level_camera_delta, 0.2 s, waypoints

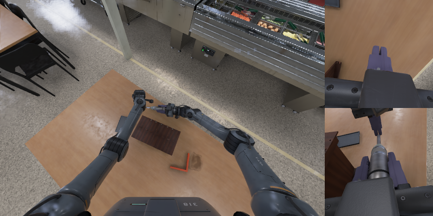R -26 798 317, -91 33 25, 27 0 96, 34. L -190 843 362, -18 98 5, 26 0 97, 2. Base. Head 0 68. Camera 938, 0 93 38, 100 0 0

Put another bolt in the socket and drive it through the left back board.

R500497501500499501466 L503501499500500499498 B500500500
